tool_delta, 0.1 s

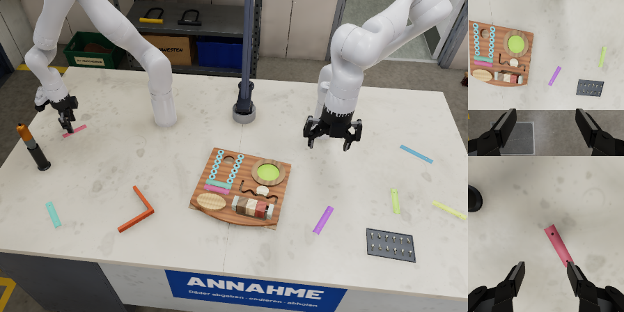R -649 1032 1074, 1 100 -1, -18 1 98, 64. L 259 748 694, 0 100 0, 99 0 -11, 85. Camera 1103, 0 75 66, 100 0 0

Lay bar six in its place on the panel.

R507520509499501518500 L500500500
